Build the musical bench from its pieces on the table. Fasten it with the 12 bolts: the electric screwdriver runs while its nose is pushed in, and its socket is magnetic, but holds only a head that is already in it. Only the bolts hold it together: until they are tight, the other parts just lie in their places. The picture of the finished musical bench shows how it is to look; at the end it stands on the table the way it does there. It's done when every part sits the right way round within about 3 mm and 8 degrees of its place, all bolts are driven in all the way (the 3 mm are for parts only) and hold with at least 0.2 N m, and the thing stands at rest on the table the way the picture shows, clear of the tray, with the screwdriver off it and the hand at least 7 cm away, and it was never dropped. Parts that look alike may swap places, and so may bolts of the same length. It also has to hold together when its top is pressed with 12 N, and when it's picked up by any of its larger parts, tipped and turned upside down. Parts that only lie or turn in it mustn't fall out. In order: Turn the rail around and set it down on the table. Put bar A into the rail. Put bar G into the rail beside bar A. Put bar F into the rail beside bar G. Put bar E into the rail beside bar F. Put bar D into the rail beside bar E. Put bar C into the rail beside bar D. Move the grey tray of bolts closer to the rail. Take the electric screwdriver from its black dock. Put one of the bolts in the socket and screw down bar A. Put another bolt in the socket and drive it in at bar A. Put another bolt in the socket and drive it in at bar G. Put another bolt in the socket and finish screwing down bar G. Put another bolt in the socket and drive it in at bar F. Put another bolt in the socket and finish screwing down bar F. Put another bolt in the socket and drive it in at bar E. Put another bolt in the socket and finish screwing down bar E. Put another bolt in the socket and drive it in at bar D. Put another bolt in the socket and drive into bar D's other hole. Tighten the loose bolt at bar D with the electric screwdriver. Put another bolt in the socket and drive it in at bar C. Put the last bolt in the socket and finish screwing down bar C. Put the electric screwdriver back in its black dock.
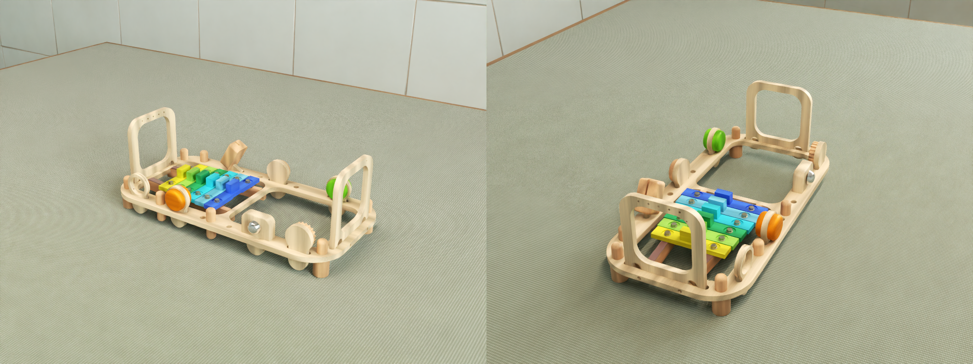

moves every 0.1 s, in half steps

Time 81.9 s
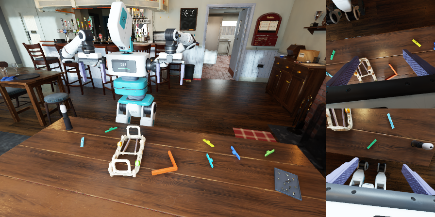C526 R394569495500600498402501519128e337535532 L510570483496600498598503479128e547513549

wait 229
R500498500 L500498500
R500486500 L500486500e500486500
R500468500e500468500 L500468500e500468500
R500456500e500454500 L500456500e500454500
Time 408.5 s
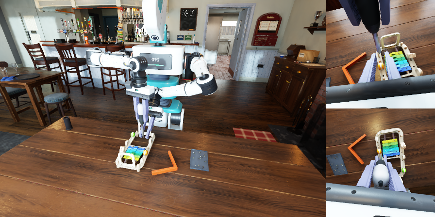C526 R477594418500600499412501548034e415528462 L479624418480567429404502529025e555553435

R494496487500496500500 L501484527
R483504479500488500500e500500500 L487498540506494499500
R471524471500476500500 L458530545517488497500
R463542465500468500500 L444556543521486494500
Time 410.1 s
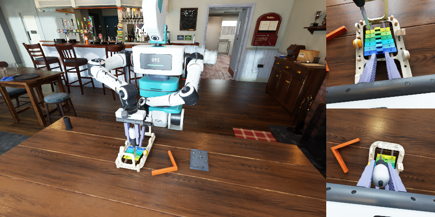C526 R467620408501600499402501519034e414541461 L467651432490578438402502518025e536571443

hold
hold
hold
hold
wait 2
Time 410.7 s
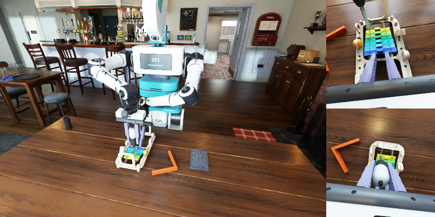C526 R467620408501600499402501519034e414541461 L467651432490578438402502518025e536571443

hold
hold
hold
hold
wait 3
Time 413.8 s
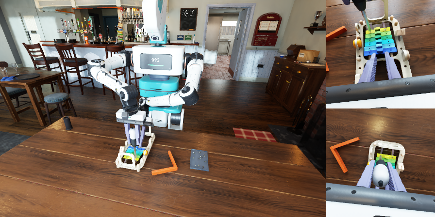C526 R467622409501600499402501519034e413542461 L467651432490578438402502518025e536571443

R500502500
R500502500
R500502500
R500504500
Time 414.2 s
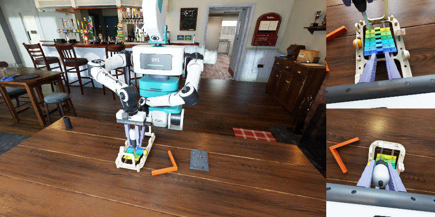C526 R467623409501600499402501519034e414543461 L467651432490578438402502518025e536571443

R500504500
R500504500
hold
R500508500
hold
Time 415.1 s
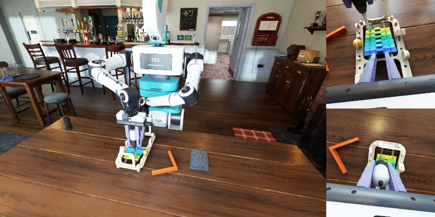C526 R467624409501600499402501519034e414543461 L467651432490578438402502518025e536571443

R500508500
hold
hold
R500508498
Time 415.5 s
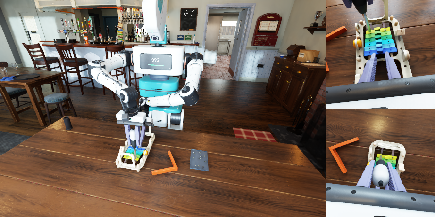C526 R467624409501600499402501519034e414543461 L467651432490578438402502518025e536571443

hold
R500508500
hold
hold
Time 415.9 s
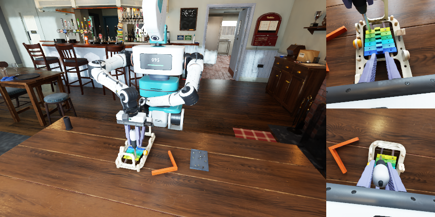C526 R467624409501600499402501519034e414543461 L467651432490578438402502518025e536571443

R500510500
hold
hold
hold
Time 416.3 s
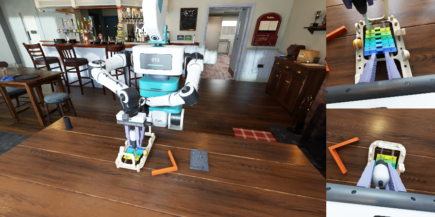C526 R467624409501600499402501519034e414544461 L467651432490578438402502518025e536571443

hold
hold
R500508500
hold
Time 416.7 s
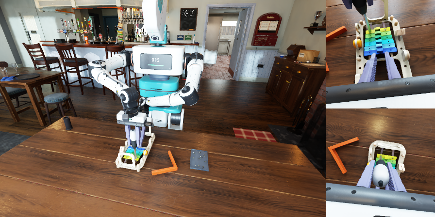C526 R467624409501600499402501519034e414544461 L467651432490578438402502518025e536571443

R500510500
hold
hold
hold
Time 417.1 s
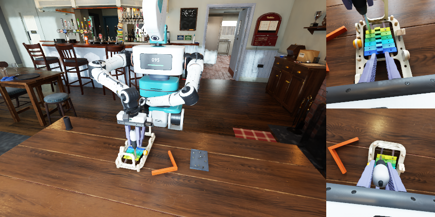C526 R467625409501600499402501519034e414544461 L467651432490578438402502518025e536571443

hold
hold
R500508500
hold
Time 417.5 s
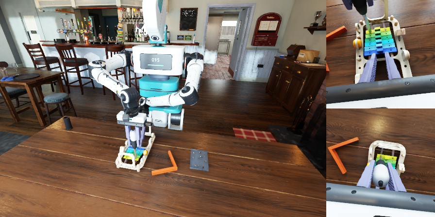C526 R467625409501600499402501519034e414544461 L467651432490578438402502518025e536571443

R498510500
hold
hold
hold
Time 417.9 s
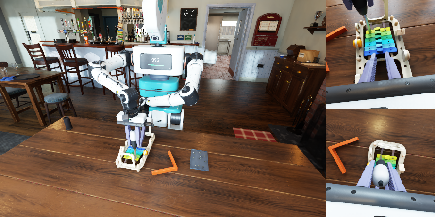C526 R467625409501600499402501518034e414544461 L467651432490578438402502518025e536571443

hold
hold
R498510500500500500500
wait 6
R498506500
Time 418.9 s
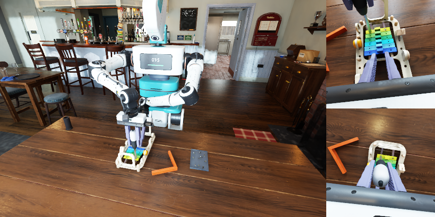C526 R467625409501600499402501519034e414544461 L467651432490578438402502518025e536571443

R498500500
R498498500
R500496498
R500492498
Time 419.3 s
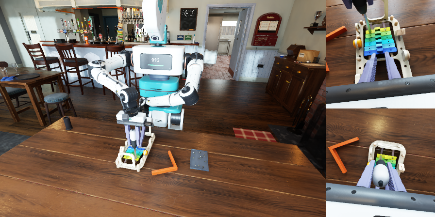C526 R467624409501600499402501519034e414544461 L467651432490578438402502518025e536571443

R499484496
R497474493
R497474491
R499486494
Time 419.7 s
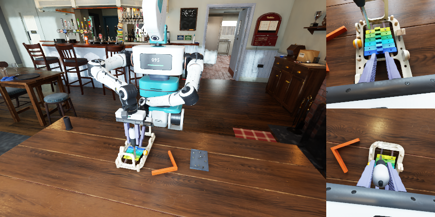C526 R467620408501600499402501519034e414542461 L467651432490578438402502518025e536571443

R500496498
hold
hold
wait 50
R500496500
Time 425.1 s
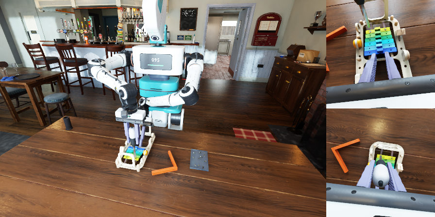C526 R467620407501600499402501519034e414542461 L467651432490578438402502518025e536571443

R500480500 L500494502
R502460500 L501482504
R504442501 L504468501
R506434501 L508464499
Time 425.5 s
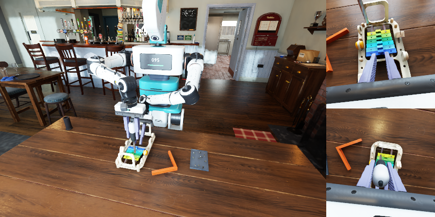C526 R467610407501600499402501519034e414538461 L468646433490578439402502518025e537569442

R508430501 L522456500508498499500
R515430505 L541448499516496501503
R523432508 L563458501534494504500
R529436509e518462499 L582478504552490507496
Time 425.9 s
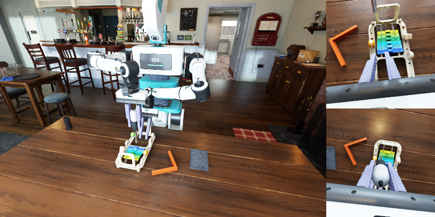C526 R471595408501600499402501519034e416531461 L479637434491589455401497514027e549563437

R529444509 L592494506562486505500
R523454508 L598502509568486504490
R513472504 L598504507573484501500
L599504505574482497488
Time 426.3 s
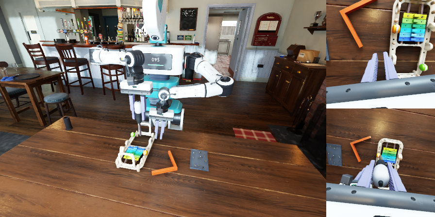C526 R476587410501600499402501519034e419525461 L501637437492600504400492499016e578557440

L599500505572482494500
L602496508566484493500
R500498500 L603494506552488493500
L602494499538492492495
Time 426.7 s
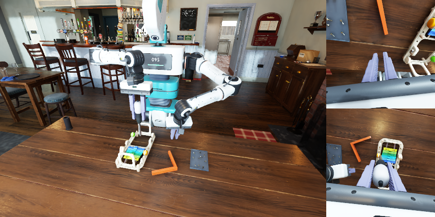C526 R475587410501600499402501519034e419525461 L524635438494588547401500486011e589558445

L600494495521496496500
L599496491
L597506489e548484529
L593516488
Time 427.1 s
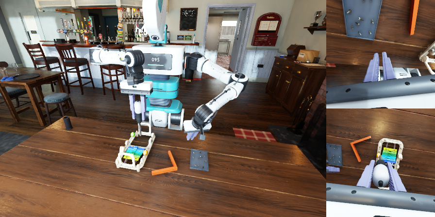C526 R475587410501600499402501519034e420525461 L546635436494585552401502485011e600556451

L579538489
L562562497500500498503
L541564499
L525552498
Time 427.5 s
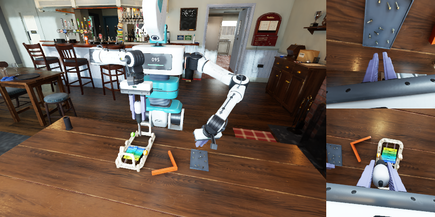C526 R475587410501600499402501519034e420525461 L558647435494585552401503485014e603559455

L513530498500502500495
hold
hold
hold
L500500500
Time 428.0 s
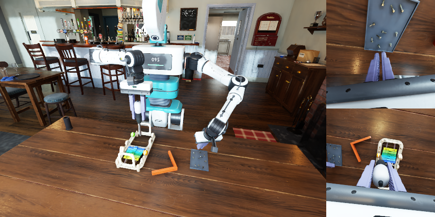C526 R475587410501600499402501519034e420525461 L559650435495585552401503486008e603560455

hold
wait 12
L500510500498498500500
L498526500
L500528500500498500500
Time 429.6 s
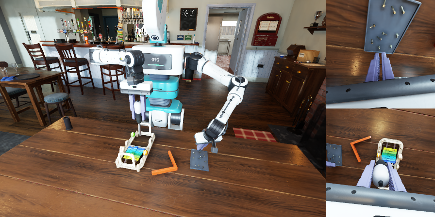C526 R475587410501600499402501519034e420525461 L559652435494585552401503485008e602561455

L500520498
L500514498
L500510498
hold
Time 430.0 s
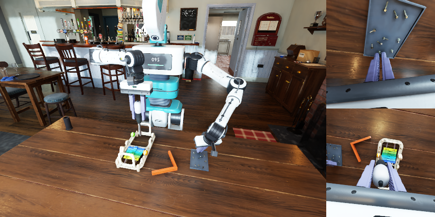C526 R475587410501600499402501519034e420525461 L559656434494585552401502484008e601563454

L500502500
L500504500
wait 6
L500504500500500500493
hold
hold
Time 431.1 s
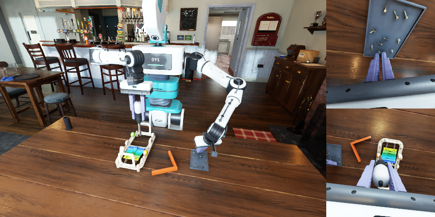C526 R475587410501600499402501519034e420525461 L559656434494585552401503484007e601563454

hold
hold
hold
hold
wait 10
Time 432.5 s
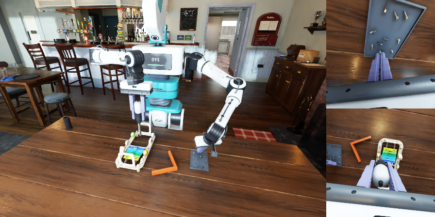C526 R475587410501600499402501519034e420525461 L559656434494585552401503484002e601563454

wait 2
L496496501
L487478502e503484494
L473454501
L453438500
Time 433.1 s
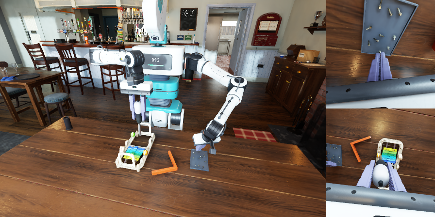C526 R475587410501600499402501519034e420526461 L555651434494586552401503484002e601561453

L436436497
L419452498
L408468494489502502500
L403478487466508510500
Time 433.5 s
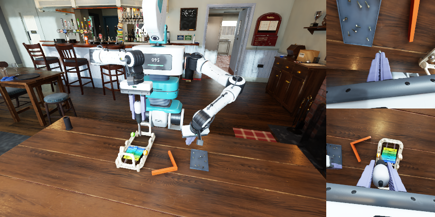C526 R475587410501600499402501519034e420526461 L538640434494587549401502485002e596559449

L402482479444514517500e510480502
L401482475428520520500
L402480471418522516500
L411478474419520512500e488498490
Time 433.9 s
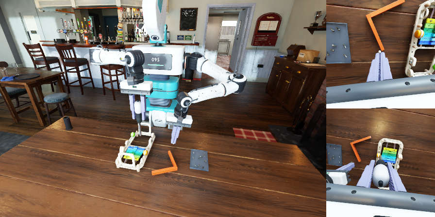C526 R475587410501600499402501519034e420525461 L516637427487599500401487503002e596556448

L417474477424520507500
L413470477423520501500
L407468474421518498500
R501506506 L406466478432512496500
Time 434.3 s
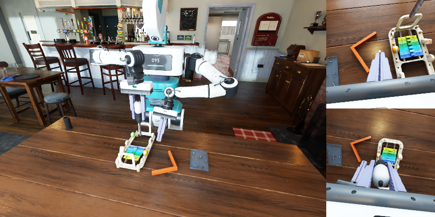C526 R475587410501600499402501519034e420526461 L496631420480583447404493525002e582561442

R502512513 L411466487446508495500
R502514514 L426474491468504496500
R503514517 L446484497
R505514517 L472492497
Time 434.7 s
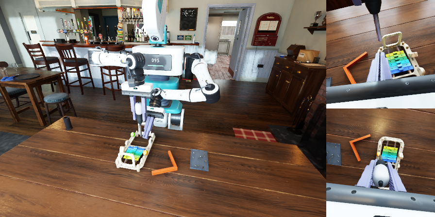C526 R476590413501600499402501519034e417527461 L480625418480567428404502529002e562566439

R503514517e489498502 L492498499
R502508511 L500500500
hold
hold
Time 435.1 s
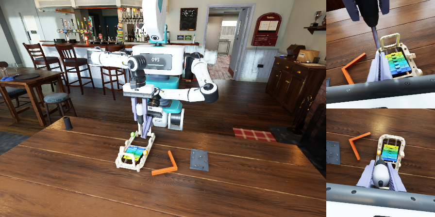C526 R476592415501600499402501519034e416527461 L479624418479567429404502529002e561566439

hold
hold
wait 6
R500498502500504500500
R501498506500518500500
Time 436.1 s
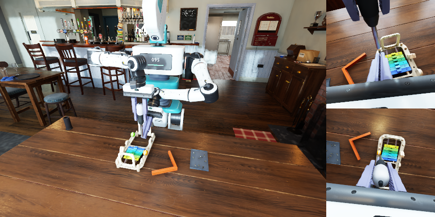C526 R477592415501600499402501520034e416527461 L479624418480567429404502529002e561566439

R500500510500530500500
R500500510500532500500
R501500508500526500500
R501500504500514500500
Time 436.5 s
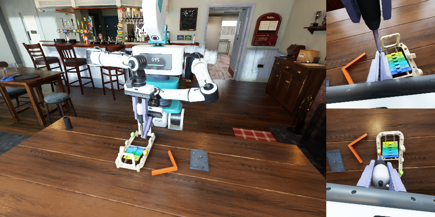C526 R477592417501600499409501541034e415527462 L479624418480567429404502529002e561566439

R500502502
hold
R500500500
R502500500
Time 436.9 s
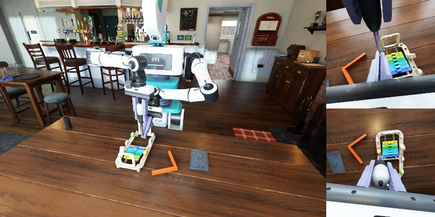C526 R477593417500600499410501543034e415527462 L479624418480567429404502529002e561566439

R502502500
L500498500
R500502500
hold
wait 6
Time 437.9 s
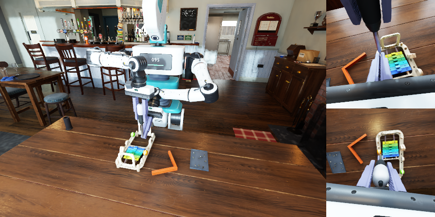C526 R477593417500600499409501543034e415527462 L479625418480567429404502529002e561566439

hold
R500500502
R502496502
R502496502
hold
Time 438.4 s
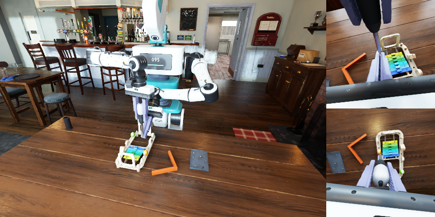C526 R477593417500600498409501543034e415527462 L479624418479567429404502529002e561566439

hold
R500500502
R500502500
R500502500
R500502500
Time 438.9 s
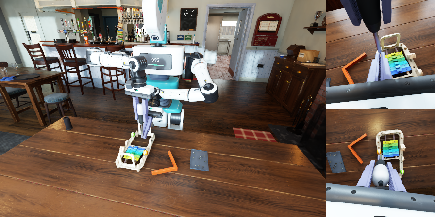C526 R477593417500600499409501543034e415527462 L479624418480567429404502529002e561566439

R500502500
hold
hold
R500502500
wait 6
R500500500500496500500
R500500502500490500500
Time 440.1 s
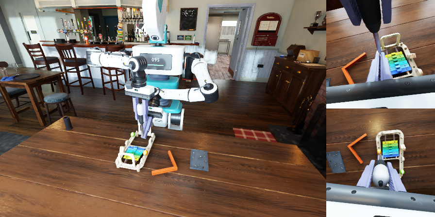C526 R477593417501600499409501541034e415528462 L479625418480567429404502529002e561566439

R500500502500486500500
R500500500500488500500
R500502500500498500500
R500502500500508500500
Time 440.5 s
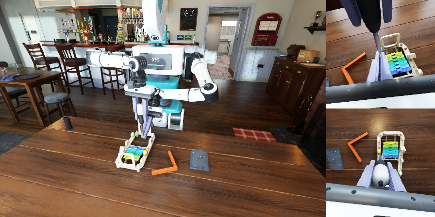C526 R477593417501600498406501535034e415528462 L479624418480567429404502529002e561566439

R500500500500512500500
R500500500500514500500
R500500500500514500500
R500500500500512500500
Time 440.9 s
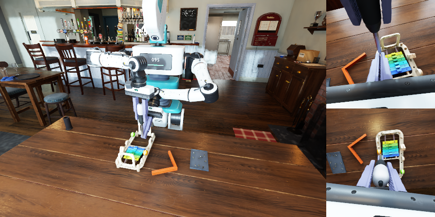C526 R477593417500600498410501545034e415528462 L479624418479567429404502529002e561566439

R500500502500512500500
R500500502500512500500e500492502
R500500500500504500500
R502498500500494500500
